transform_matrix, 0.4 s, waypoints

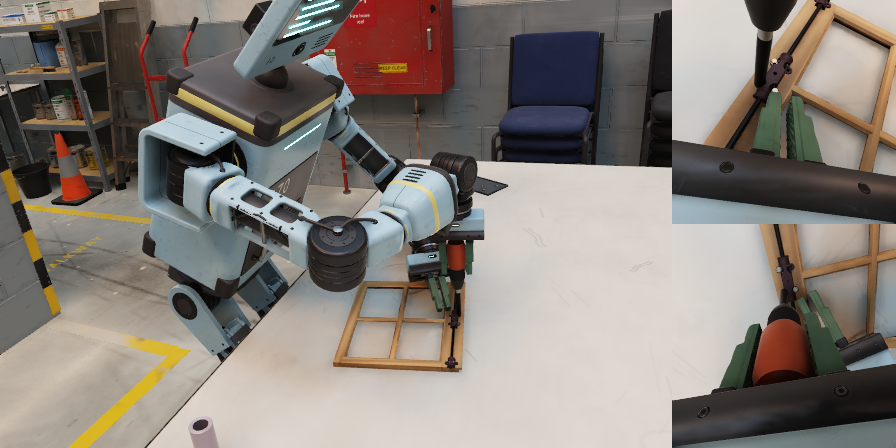R 494 -38 131, 0 0 -100, -98 -21 0, 38. L 458 -24 26, 42 -71 -56, -86 -51 0, 7. Base. Camera 775 -1096 755, -41 81 -42, 91 41 -11
right matrix: 0.211 -0.978 0.003 0.494 -0.978 -0.211 0.005 -0.038 -0.004 -0.004 -1.000 0.131; gripper: 0.038
left matrix: 0.284 -0.861 0.421 0.458 -0.485 -0.508 -0.711 -0.024 0.827 -0.002 -0.562 0.026; gripper: 0.007
base: 0.000 0.000 0.000

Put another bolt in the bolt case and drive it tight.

right matrix: 0.219 -0.976 0.001 0.494 -0.976 -0.219 0.006 -0.038 -0.005 -0.002 -1.000 0.127; gripper: 0.000
left matrix: 0.296 -0.861 0.413 0.458 -0.495 -0.508 -0.705 -0.023 0.817 0.003 -0.577 0.020; gripper: 0.009
base: -0.001 0.000 0.000
